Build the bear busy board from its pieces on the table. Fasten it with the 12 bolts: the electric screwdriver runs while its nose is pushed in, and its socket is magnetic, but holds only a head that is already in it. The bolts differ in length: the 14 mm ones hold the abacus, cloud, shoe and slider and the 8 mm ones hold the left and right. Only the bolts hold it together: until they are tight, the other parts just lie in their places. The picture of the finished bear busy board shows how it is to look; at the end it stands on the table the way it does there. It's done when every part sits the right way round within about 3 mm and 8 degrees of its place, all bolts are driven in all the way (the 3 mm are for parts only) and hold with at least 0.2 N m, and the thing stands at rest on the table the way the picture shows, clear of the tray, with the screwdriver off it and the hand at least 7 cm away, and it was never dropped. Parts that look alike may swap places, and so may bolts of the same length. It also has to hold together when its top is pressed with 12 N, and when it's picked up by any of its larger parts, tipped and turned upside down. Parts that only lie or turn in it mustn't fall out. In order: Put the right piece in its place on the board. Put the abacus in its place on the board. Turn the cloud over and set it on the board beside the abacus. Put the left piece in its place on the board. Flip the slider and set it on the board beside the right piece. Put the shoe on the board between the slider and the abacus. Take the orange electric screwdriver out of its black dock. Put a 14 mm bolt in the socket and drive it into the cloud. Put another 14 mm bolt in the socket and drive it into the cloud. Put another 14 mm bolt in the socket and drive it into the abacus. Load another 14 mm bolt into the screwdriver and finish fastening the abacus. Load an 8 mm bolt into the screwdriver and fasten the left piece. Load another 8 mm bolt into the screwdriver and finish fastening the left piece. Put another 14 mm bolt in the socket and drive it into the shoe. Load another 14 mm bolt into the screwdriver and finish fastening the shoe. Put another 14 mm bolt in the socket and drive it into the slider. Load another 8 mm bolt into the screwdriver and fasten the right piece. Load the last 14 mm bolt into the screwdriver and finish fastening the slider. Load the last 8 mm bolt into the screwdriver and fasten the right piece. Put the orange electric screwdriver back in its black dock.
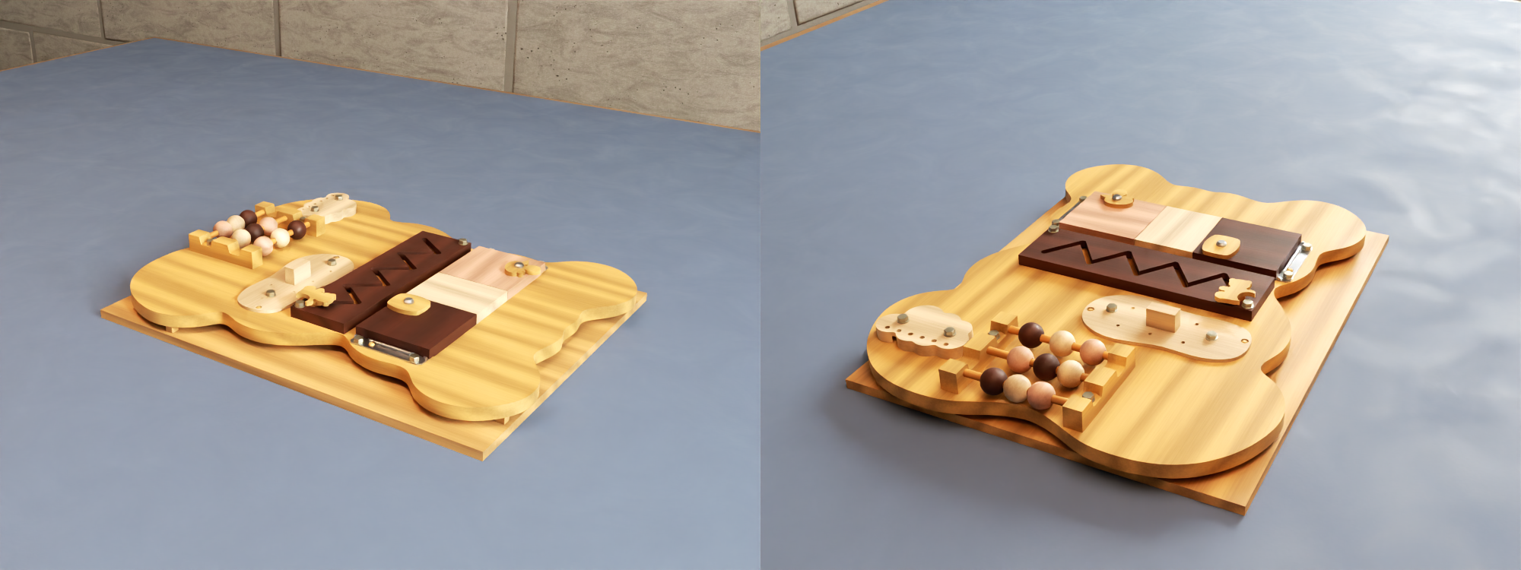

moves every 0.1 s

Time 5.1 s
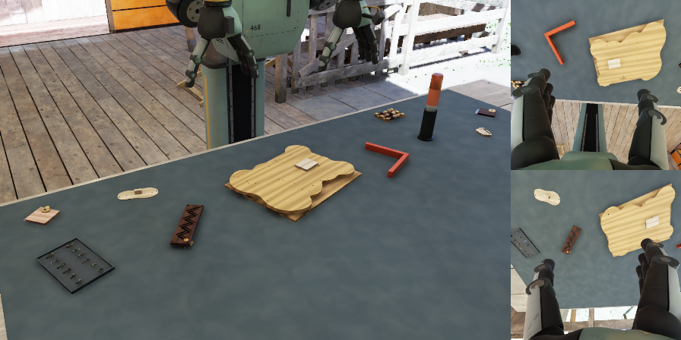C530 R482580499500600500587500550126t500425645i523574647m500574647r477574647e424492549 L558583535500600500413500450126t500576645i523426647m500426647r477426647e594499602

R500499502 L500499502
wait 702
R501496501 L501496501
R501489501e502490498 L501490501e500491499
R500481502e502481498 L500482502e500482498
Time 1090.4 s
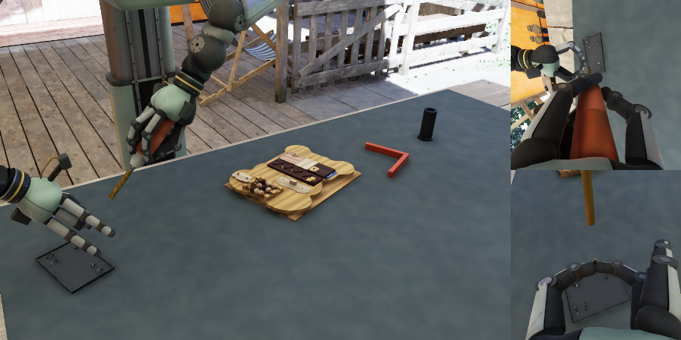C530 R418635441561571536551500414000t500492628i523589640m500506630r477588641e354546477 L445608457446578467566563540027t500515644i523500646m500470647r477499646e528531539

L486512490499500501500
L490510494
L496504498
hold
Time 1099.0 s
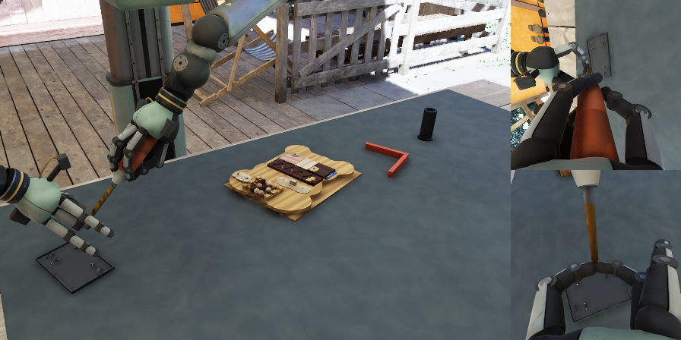C530 R417635441561571536551500414000t500492628i523589640m500507630r477588641e354546477 L437614453445577467566564540027t500515644i523500646m500470647r477499646e519536536

L497503501
L497503501e494499497
L497502501
Rt500504497 L497502500r500500501
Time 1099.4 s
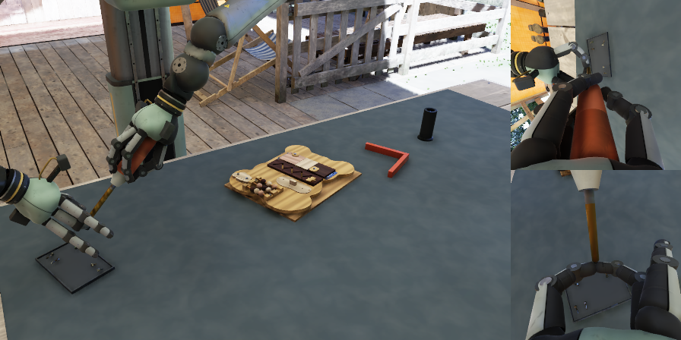C530 R417635441561571536551500414000t500492629i523589640m500507630r477588641e353546477 L436615452445577466565564540027t500515644i523500646m500470646r477499645e519535535

Rm500495498
hold
hold
Rt500503499m500495497 L498501501
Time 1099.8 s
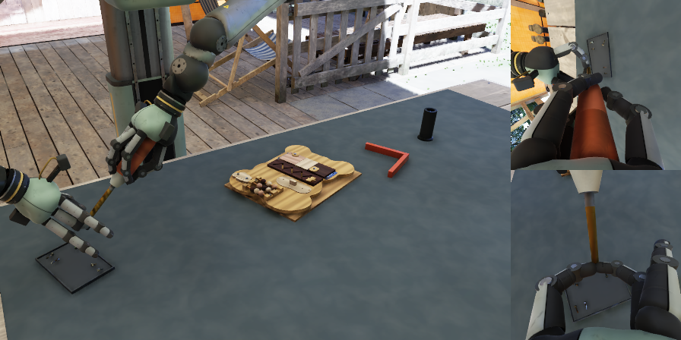C530 R417635441561571536551500414000t500492628i523589640m500506630r477588641e353546477 L436615452445577467565564540027t500515644i523500646m500470646r477499646e518535535

Ri500501499m500495497 L498501501
Rt500503498m500494497
Ri500500499
Ri500497502 L500499503
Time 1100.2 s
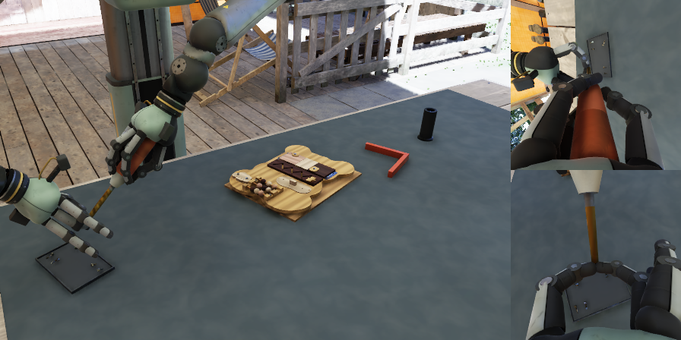C530 R417635440561571536551500414000t500492629i523588640m500506630r477588641e353546477 L436615452445577467566564540027t500515644i523500646m500470646r477499646e518535535

Ri500495503 L501498504
Ri500494504 L502497504
R503497503i500497502 L502496503
Ri500498501m500495497
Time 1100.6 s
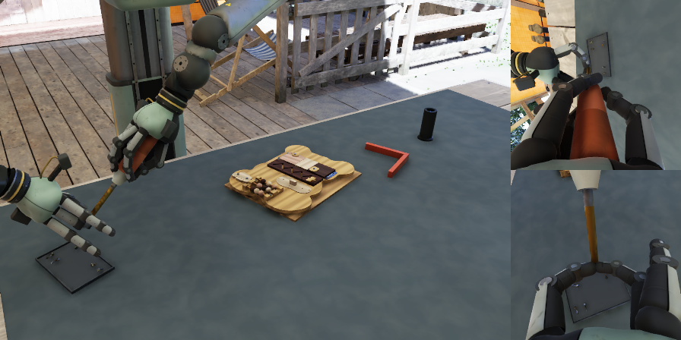C530 R418635441561571536551500414000t500492629i523584643m500506630r477588641e353546477 L437614453445577466566564540027t500515644i523500646m500470647r477499646e520535536

Ri500500499 Lr500500499
R500498502i500501499 L500498502
Ri500499500
Ri500496502
Ri500496502
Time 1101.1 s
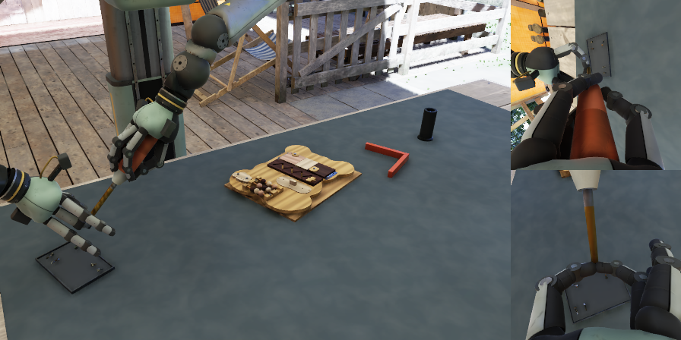C530 R417635441561571536551500414000t500492629i523582643m500506630r477588641e353546477 L437614453446577466566564540027t500515644i523500646m500470647r477499645e520535536

Ri500496502
Rm500496498
Rt500503498i500499500m500497498r500501499
Rt500502498i500503498r500502499
R500500502i500505497m500498499
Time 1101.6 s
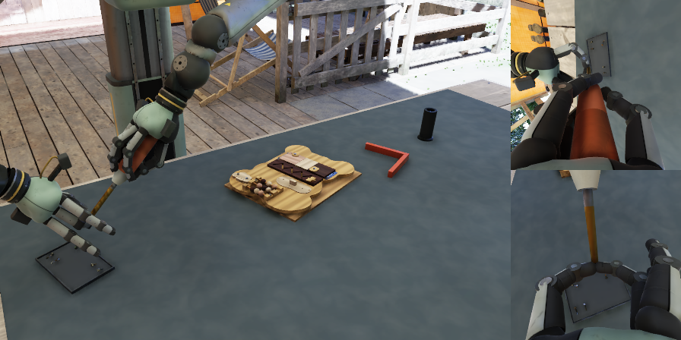C530 R417635441561571536551500414000t500492629i523580644m500506630r477589640e353546477 L437614453446577466566564540027t500515644i523500646m500470647r477499645e520535536

R499501502i500507496
R497502501t500502499i500507497m500499499r500503497
R496504500i500507496r500505496
R496505500i500506497
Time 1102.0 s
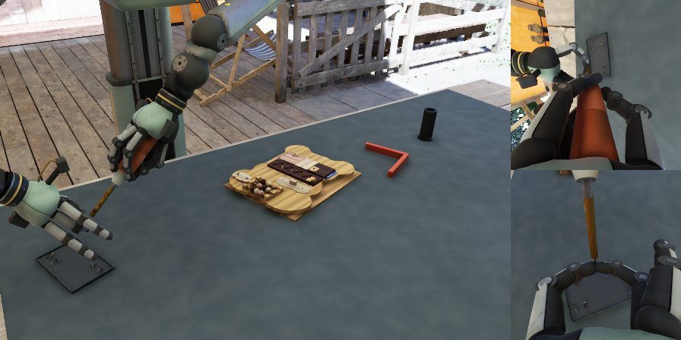C530 R416637440561571536551500414000t500492629i523588640m500506630r477593637e355546477 L437614453446577467566564540027t500515644i523500646m500470647r477499645e519535536

R497503500i500504497r500500499
R499500501r500499501
Ri500502499
hold
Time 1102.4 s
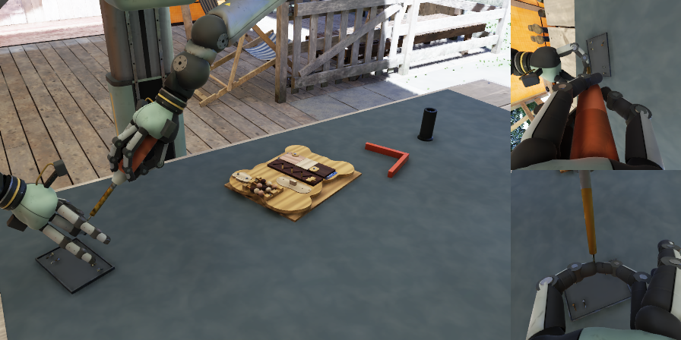C530 R416638439561571536551500414000t500493628i523593637m500506630r477593637e357547477 L437614453446577467566564540027t500515644i523500646m500470647r477499645e520535536

hold
Ri500501499r500501499
Ri500503498
hold
Ri500501499r500499500
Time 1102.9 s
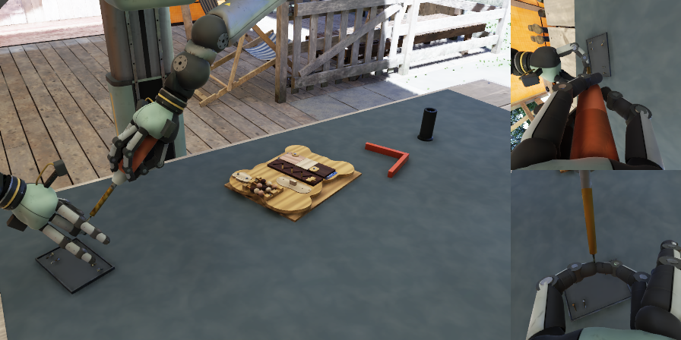C530 R415638439561571536551500414000t500493628i523596635m500506630r477593636e357547477 L437614453446577467566564540027t500515644i523500646m500470647r477499645e520535536

Ri500501499r500499500
hold
Ri500499500
Ri500498501
Ri500497502
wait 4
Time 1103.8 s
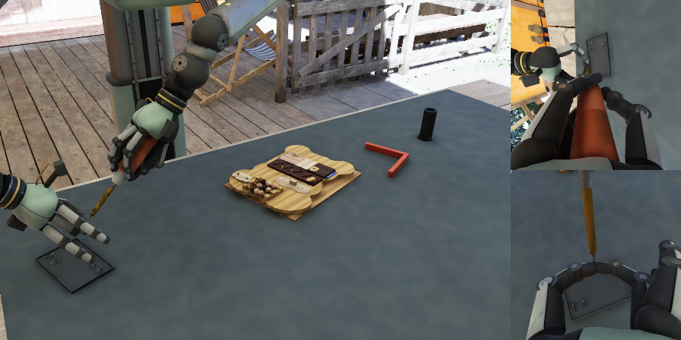C530 R415638439561571536551500414000t500493628i523593637m500506630r477592637e357547477 L437614453446577467566564540027t500515644i523500646m500470647r477499645e520535536

hold
hold
hold
hold
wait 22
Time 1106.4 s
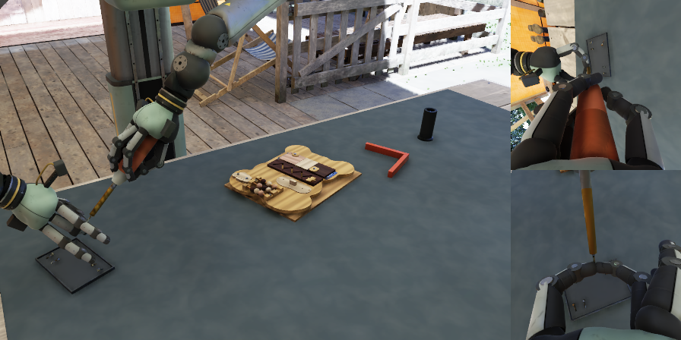C530 R415638439561571536551500414000t500493628i523593637m500506630r477592637e357547477 L437614453446577467566564540027t500515644i523500646m500470647r477499645e520535536

hold
hold
hold
hold
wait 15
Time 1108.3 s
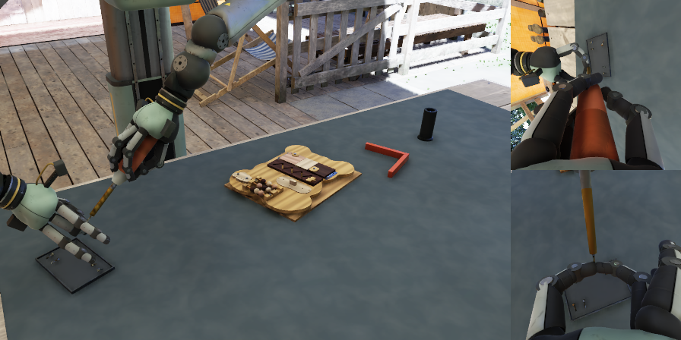C530 R415638439561571536551500414000t500493628i523593637m500506630r477592637e357547477 L437614453446577467566564540027t500515644i523500646m500470647r477499645e520535536

hold
hold
hold
hold
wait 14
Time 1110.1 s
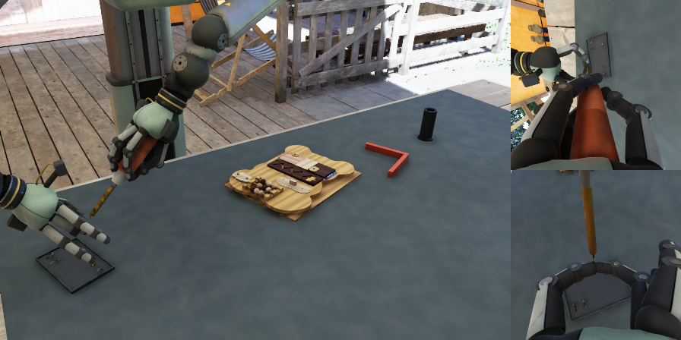C530 R415638439561571536551500414000t500493628i523593637m500506630r477592637e357547477 L437614453446577467566564540027t500515644i523500646m500470647r477499645e520535536

hold
hold
hold
hold
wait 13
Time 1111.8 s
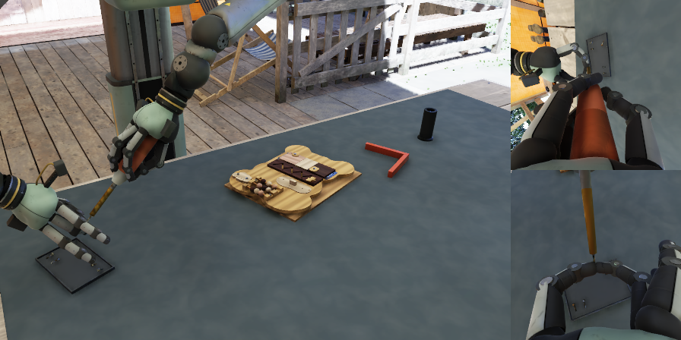C530 R415638439561571536551500414000t500493628i523593637m500506630r477592637e357547477 L437614453446577467566564540027t500515644i523500646m500470647r477499645e520535536

hold
hold
hold
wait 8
Rt500499500i500502499r500502499 L506493505
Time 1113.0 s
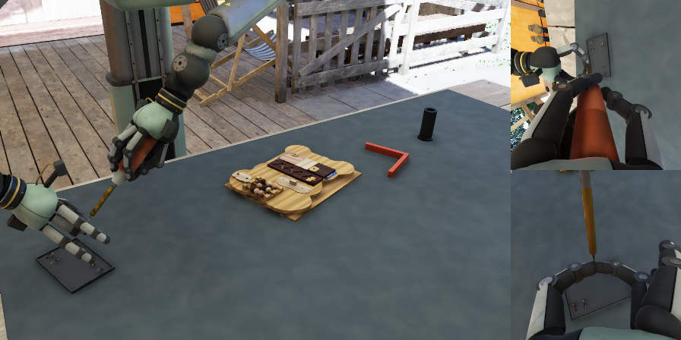C530 R415638439561571536551500414000t500493628i523593637m500506630r477592637e357547477 L437614453446577467566564540027t500515644i523500646m500470647r477499645e520535536

Rt500496500i500506496m500503500r500505497 L513486509
Rt500494501i500509493m500506501r500507495 L525484517501500498500
Rt500498501i500507494m500502501r500508494 L534487527502500496500
R499499504495496500500t500496501m500504501 L539492531503500495500
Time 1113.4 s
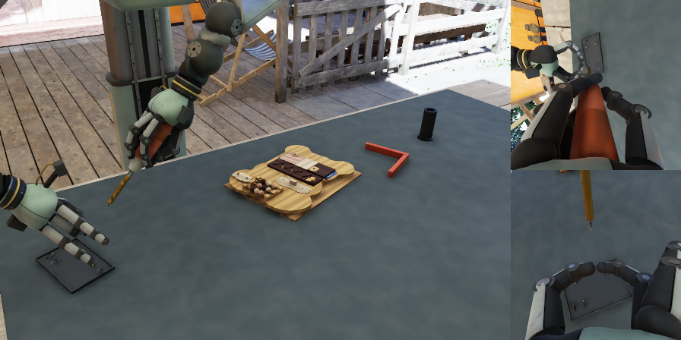C530 R415638439561571536551500414002t500489629i523600631m500510630r477599632e357547477 L447609460448579468568561541027t500515644i523500646m500470647r477499645e530531540

R498501505488489500500t500494500i500503497m500505500 L540496531504500495500e528487517
R495503507481482500500t500493500m500507500 L540499531504500494500
R493504508476476501500m500505500 L542500530504501494500
R493504508475472501500 L541499531504501494500e523488519
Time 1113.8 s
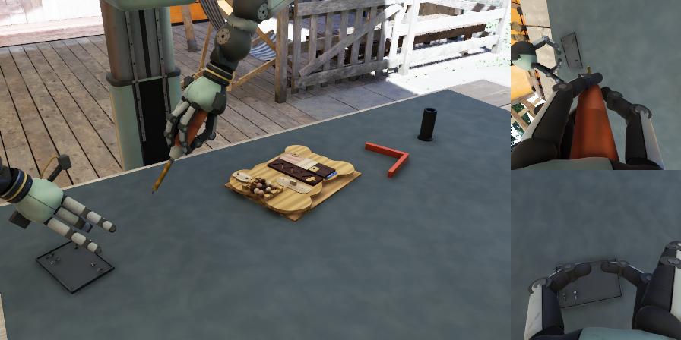C530 R413640441552580531571480433014t500484629i523600631m500515631r477603629e348544479 L465609472455585472573553544027t500515644i523500646m500470647r477499645e543526549

R493505508476470502500 L542498532504500494500
R493505508476468503500 L543498533504500494500
R492505508477467504500 L543497531504500494500e520486522
R492504508480466505500 L541496531504500494500
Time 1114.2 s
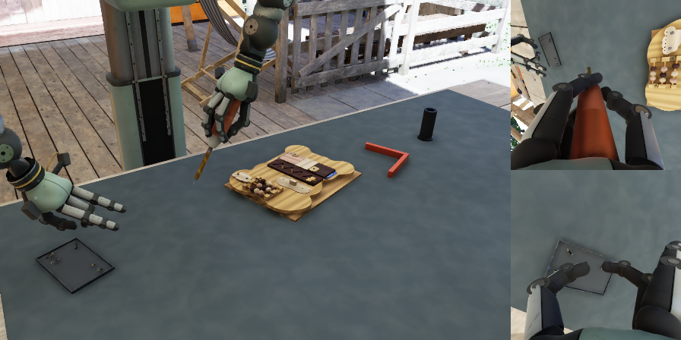C530 R410643444535591521593468483016t500482629i523600631m500516631r477603629e343540480 L484609486463590477577544546027t500515644i523500646m500470647r477499645e554521560

R492504508482466506500 L539495531504500494500
R492505508483465508500e505492496 L538496531504500494500e515487522
R492506508484464509500 L540496531504500494500
R494506507487466509500 L540496530504501494500
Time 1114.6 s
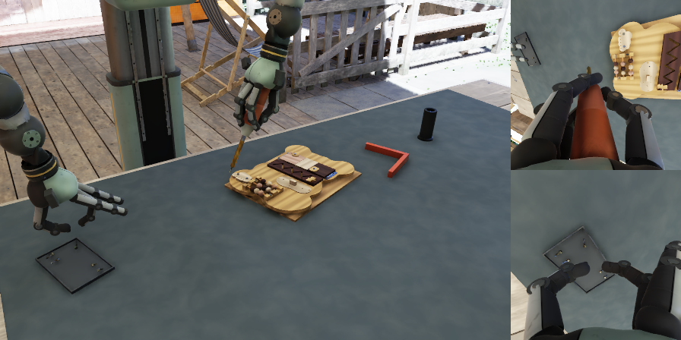C530 R406645447516598510590481540016t500482629i523600631m500516631r477603629e343537479 L501607498471594481581534549027t500515644i523500646m500470647r477499645e561515571

R493508508489467509500 L542497531504500494500
R495510506493474507500 L541498531504500494500e511490525
R496515505496484505500e512506497 L540501532504500494500
R498518503498493503500 L532506528503500495500
